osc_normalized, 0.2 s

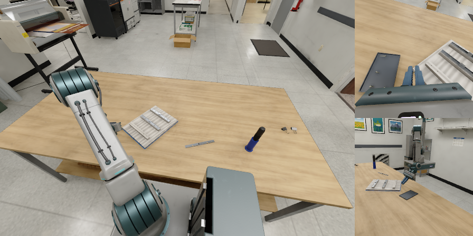R 421 -450 78, 15 -77 -62, -92 -34 20, 6. Base. Head -80 47. Camera -63 71 785, 12 -67 -73, -98 -17 0

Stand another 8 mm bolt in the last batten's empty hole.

[-0.106, -0.009, 0.027, -0.074, -0.145, -0.381, 0.99, 0.000, 0.000, 0.000, 0.000, 0.000]
